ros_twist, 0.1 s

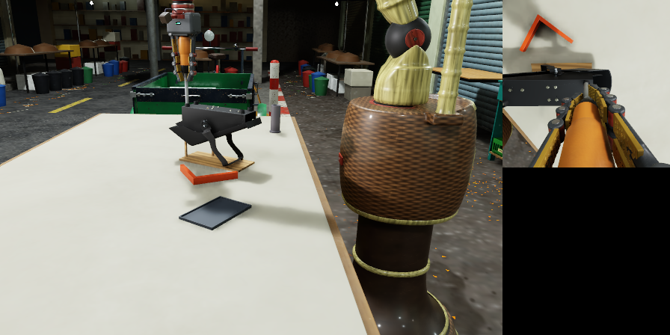R 695 17 269, -1 -2 -100, 91 -42 0, 25. Base. Camera 455 1289 400, 3 -95 -31, -100 -3 1

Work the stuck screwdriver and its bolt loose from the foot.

twist: {linear: {x: 0.000, y: 0.000, z: 0.000}, angular: {x: 0.00, y: 0.00, z: 0.00}}
gripper: {position: 0.007}
cmd_vel: {linear: {x: 0.000, y: 0.000}, angular: {z: 0.00}}
